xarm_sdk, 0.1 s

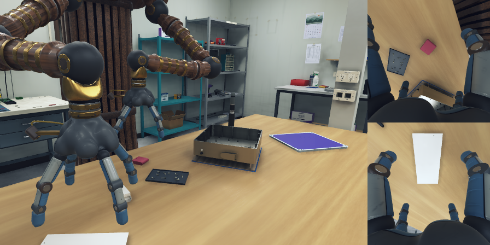R 734 -490 904, 0 0 -100, -5 100 0, 195, tips 0 -110 179, 109 0 179, 0 109 179, -109 0 179. L 388 -111 906, 0 0 -100, -97 -24 0, 195, tips 0 110 179, 146 0 158, 0 -110 179, -146 0 158. Base. Camera 1220 -706 1198, -67 70 -25, 72 70 1
right.set_servo_cartesian([734.5, -490.4, 903.9, 180.0, -0.2, -177.1])
right.set_gripper_position(850)
right.move_thumb(0.0, -109.6, 178.9)
right.move_index(109.4, -0.1, 179.0)
right.move_middle(0.0, 109.4, 179.0)
right.move_ring(-109.4, -0.1, 179.0)
left.set_servo_cartesian([388.0, -111.0, 906.0, 179.9, 0.1, -76.3])
left.set_gripper_position(850)
left.move_thumb(0.0, 109.7, 178.9)
left.move_index(145.7, 0.0, 157.6)
left.move_middle(0.0, -109.8, 178.8)
left.move_ring(-145.7, 0.0, 157.6)
base.move(0.0, 0.0, 0.0)

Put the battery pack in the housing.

right.set_servo_cartesian([734.4, -490.5, 903.7, 180.0, -0.2, -177.2])
right.move_ring(-109.3, -0.1, 179.0)
left.set_servo_cartesian([387.4, -110.7, 904.3, 179.9, 0.1, -76.3])
left.move_thumb(0.0, 105.7, 178.9)
left.move_index(145.8, 0.0, 157.5)
left.move_middle(0.0, -106.8, 178.8)
left.move_ring(-145.8, 0.0, 157.5)
base.move(0.0, -0.1, 0.0)
